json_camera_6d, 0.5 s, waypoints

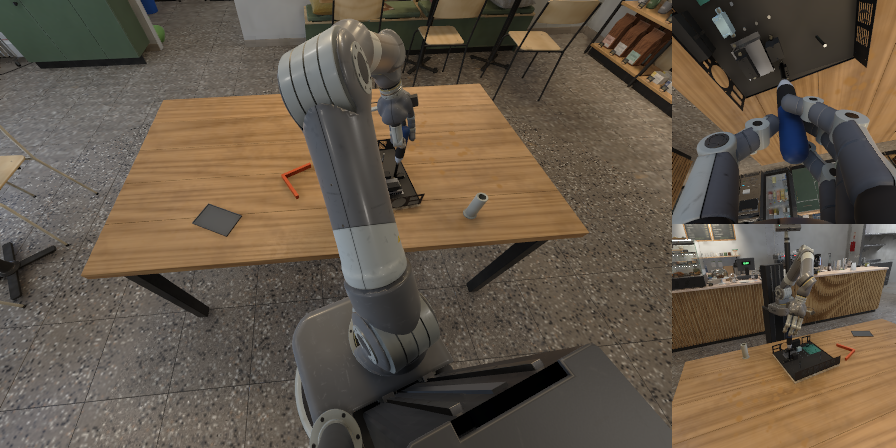R 219 -280 852, 37 48 80, 19 -88 43, 25, tips 0 -17 175, 30 5 173, 0 32 180, -30 8 175. Base. Head -22 57. Camera 780, 0 -55 -84
{"arm": {"position": [0.219, -0.280, 0.852], "rotation": [-0.908, 0.006, 0.419, 0.195, -0.879, 0.434], "gripper": 0.025, "thumb": [0.000, -0.017, 0.175], "index": [0.030, 0.005, 0.173], "middle": [0.000, 0.032, 0.180], "ring": [-0.030, 0.008, 0.175]}, "base": [0.000, 0.000, 0.000], "head": [-0.383, 0.993]}

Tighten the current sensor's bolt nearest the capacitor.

{"arm": {"position": [0.221, -0.277, 0.855], "rotation": [-0.908, 0.005, 0.419, 0.195, -0.880, 0.432], "gripper": 0.010, "thumb": [0.000, 0.002, 0.166], "index": [0.030, 0.005, 0.173], "middle": [0.000, -0.002, 0.168], "ring": [-0.030, 0.009, 0.175]}, "base": [0.000, 0.000, 0.000], "head": [-0.382, 0.994]}
